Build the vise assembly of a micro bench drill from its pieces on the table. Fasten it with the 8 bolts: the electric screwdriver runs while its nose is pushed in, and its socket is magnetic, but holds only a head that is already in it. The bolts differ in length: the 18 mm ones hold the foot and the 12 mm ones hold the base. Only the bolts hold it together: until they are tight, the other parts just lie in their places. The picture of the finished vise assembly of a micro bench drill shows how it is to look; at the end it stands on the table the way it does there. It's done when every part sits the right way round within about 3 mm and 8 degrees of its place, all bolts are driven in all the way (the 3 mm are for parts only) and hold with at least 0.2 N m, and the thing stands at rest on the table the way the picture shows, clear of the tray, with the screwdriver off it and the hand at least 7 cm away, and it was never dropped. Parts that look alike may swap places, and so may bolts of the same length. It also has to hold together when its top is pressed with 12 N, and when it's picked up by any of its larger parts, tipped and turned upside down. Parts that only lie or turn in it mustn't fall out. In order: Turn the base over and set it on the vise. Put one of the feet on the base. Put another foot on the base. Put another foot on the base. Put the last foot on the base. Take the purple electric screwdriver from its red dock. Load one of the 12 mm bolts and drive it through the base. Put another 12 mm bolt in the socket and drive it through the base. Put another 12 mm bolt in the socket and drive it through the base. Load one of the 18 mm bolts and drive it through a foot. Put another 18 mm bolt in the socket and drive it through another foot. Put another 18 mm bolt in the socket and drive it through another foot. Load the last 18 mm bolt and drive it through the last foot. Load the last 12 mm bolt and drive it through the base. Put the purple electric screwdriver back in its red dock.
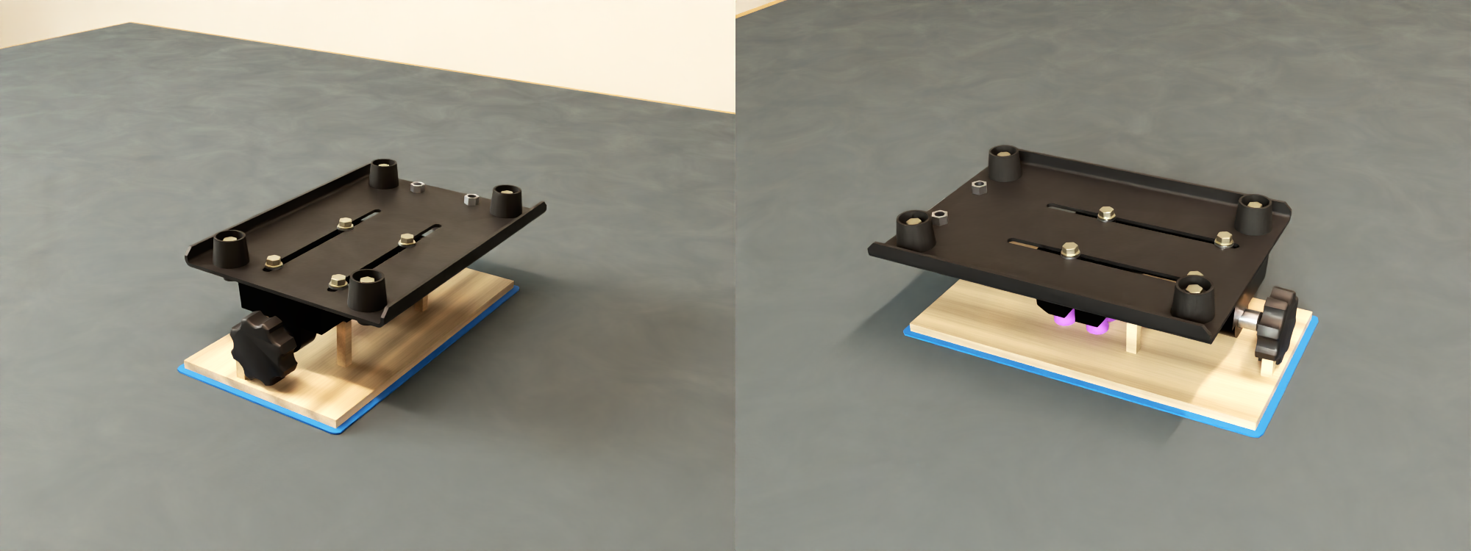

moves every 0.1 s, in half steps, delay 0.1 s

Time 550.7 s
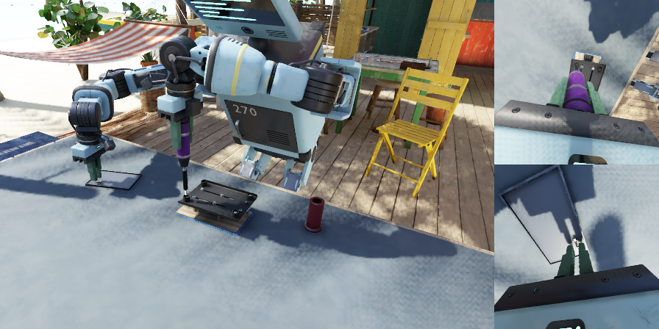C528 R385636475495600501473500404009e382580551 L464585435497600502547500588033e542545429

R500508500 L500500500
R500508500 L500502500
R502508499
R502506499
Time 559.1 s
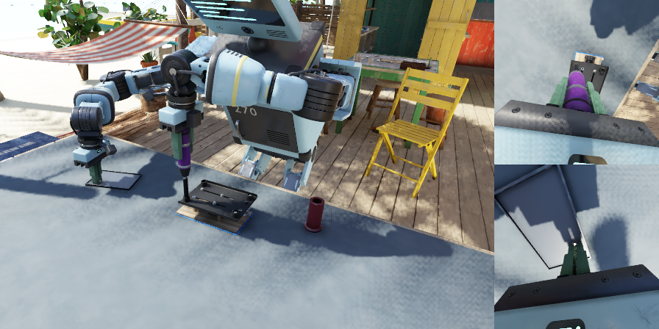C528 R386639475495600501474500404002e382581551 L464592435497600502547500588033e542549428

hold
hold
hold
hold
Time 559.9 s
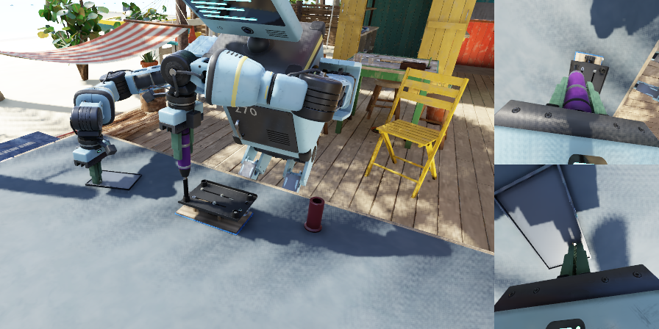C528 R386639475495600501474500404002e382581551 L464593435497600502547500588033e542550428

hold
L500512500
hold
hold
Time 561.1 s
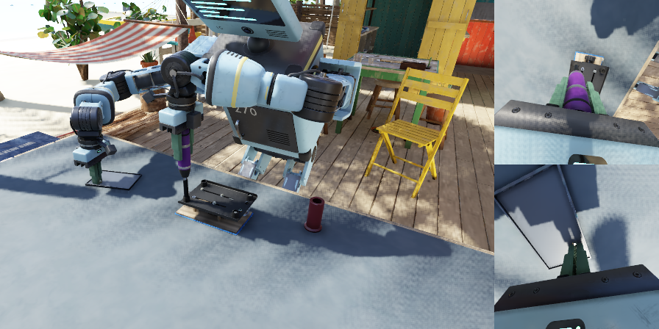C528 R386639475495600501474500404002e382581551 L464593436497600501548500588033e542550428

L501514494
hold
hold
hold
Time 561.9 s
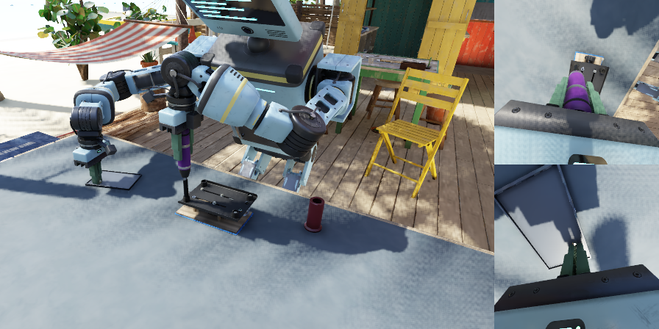C528 R386639475495600501474500404002e382581551 L464593435497600502547500588033e535571430

hold
hold
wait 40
R500488500 L498494501
R502464499 L498466501e499470498
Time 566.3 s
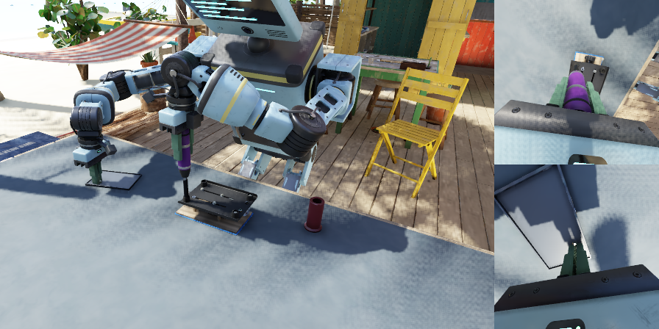C528 R386639475495600501474500404002e382581551 L464593435497600502547500588033e535571430

R526450496496500486500 L496446509e499446498
R568454492489500464500 L497436525e498432501
R600466489487500449500 L493448545e496436505
R614478485484500441500 L489466561e494444509
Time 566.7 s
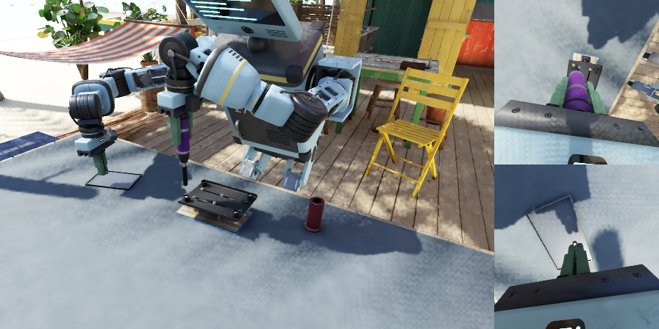C528 R396629473512599496474499404002e382579552 L464582439497600502547500588033e535561430

R618482485482502438500 L487478570e491448513
R617476483481502436500e503530517 L485478571e491444515
R618478485483500435500 L487484570e489446516
R619478486483500435500e508552509 L488486564e491448520
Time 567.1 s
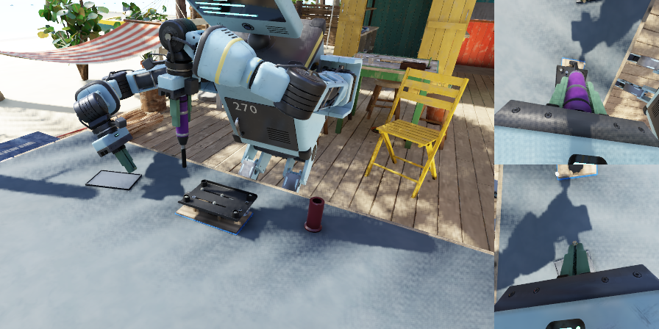C528 R421625470554583485473500404002e383582555 L461578454497600502547500588033e533549433

R614470482481502439500 L489482554e491450520
R610476487483500440500 L494494539
R596470484484500444500 L494488525501500502500
R584480487488500451500
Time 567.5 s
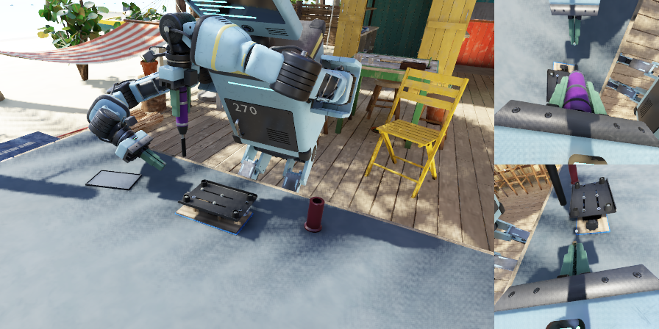C528 R445619467584548476473499404002e386593556 L459575465497600502547500588033e530540437

R566482489490502461500
R549486495492502472500
R531492497494500483500
R513498499497500492500
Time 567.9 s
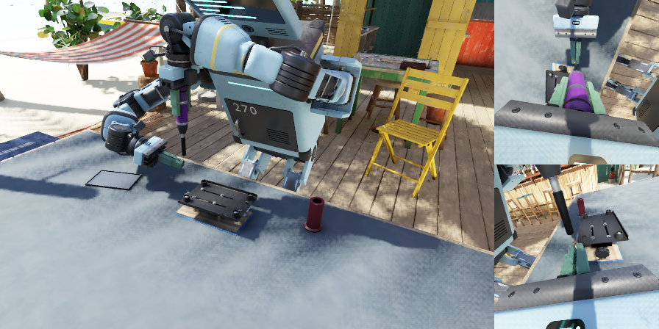C528 R458615465593523473472500404002e391603556 L459575465497600503547499588033e530540437

hold
hold
L501498502
hold
hold
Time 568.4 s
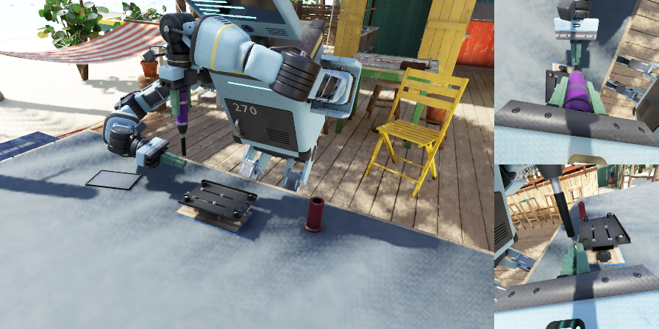C528 R459615465594521473472500404002e391605555 L459575465497600503547499588033e530540437

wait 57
L500500500
L499502498
L498506497
L498508497
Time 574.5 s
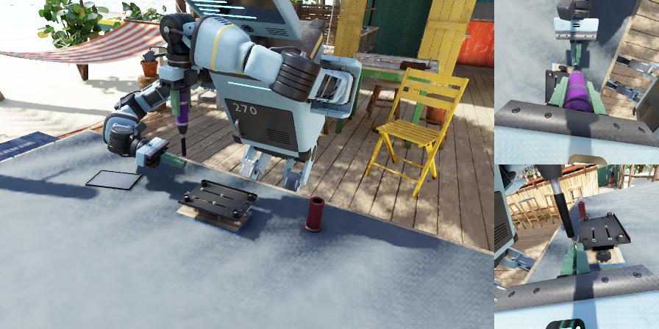C528 R459615465594521473472500404002e391605555 L459575465497600503547499588033e530541437

L499510498
R500498500 L500510500
L500508500
L500506500
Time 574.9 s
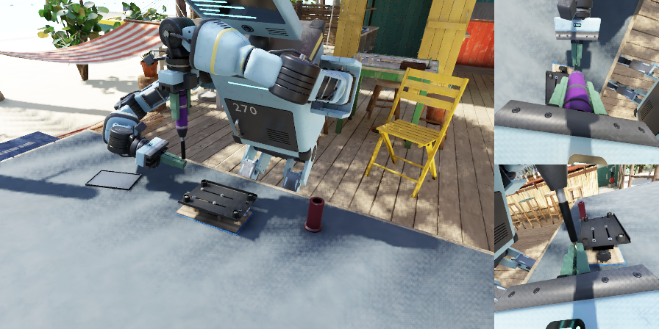C528 R459615465594521473472500404002e391605555 L458578465497600502547499588033e530542437

L500504500
L500504500
R500498500499500498500 L500506500
L500508500
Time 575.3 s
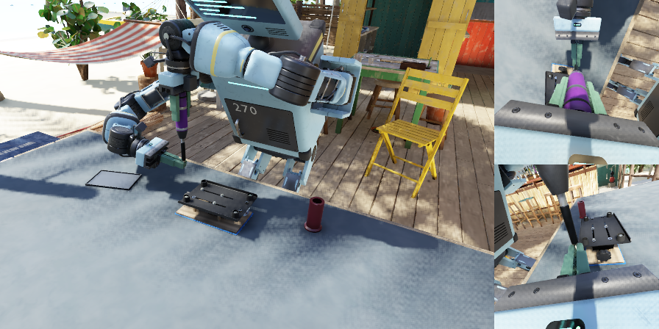C528 R459615465594521473472500404002e391604555 L458579465497600503547499588033e530543436

L500510500
L502510499
L502510499
R500494500
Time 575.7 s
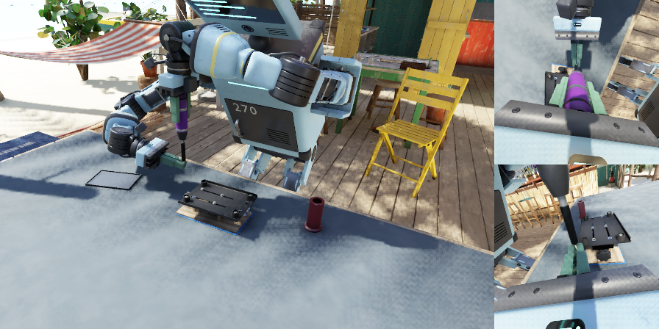C528 R459616465594521473472500404002e391605556 L458580465496600503547499588033e530543436

L500508500
hold
hold
hold
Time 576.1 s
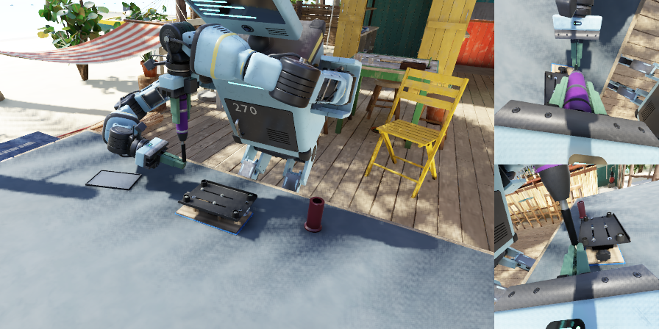C528 R459615465594521472472500404002e391605556 L458580465497600503547499588033e530544436

hold
hold
hold
hold
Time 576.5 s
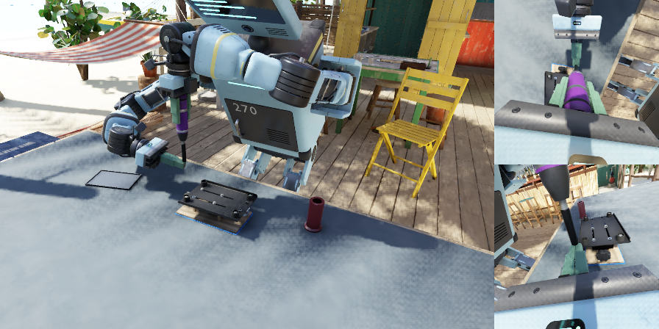C528 R459615465594521473472500404000e391605555 L459580465497600503547499588032e530544436

hold
hold
hold
hold
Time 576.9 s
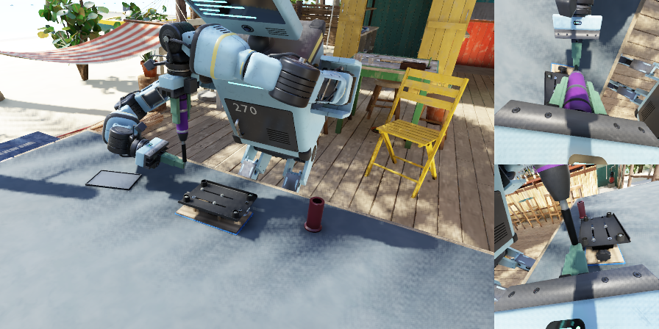C528 R459615465594521472472500404000e391605556 L459580465497600503547499588033e530544436

hold
L498506501
L498504501
hold
